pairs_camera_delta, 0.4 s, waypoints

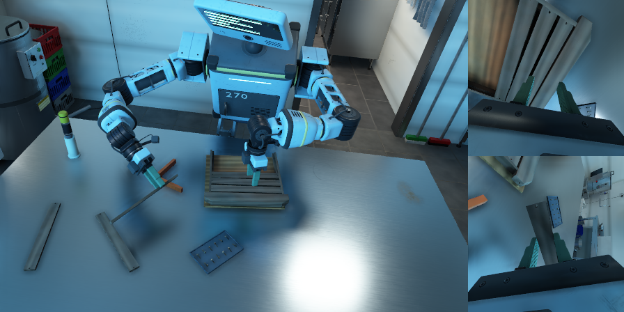R -249 95 1154, 62 79 -1, 43 -35 -83, 30. L 66 76 1240, -7 78 62, 28 61 -74, 46. Base. Camera 937, 7 -78 -63

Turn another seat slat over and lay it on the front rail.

R: position x=+102 y=-11 z=-9 rotation rx=-15.7 ry=-8.1 rz=-16.9 grip=-15 | L: position x=-1 y=-3 z=-12 rotation rx=+9.9 ry=-16.2 rz=+9.5 grip=+6
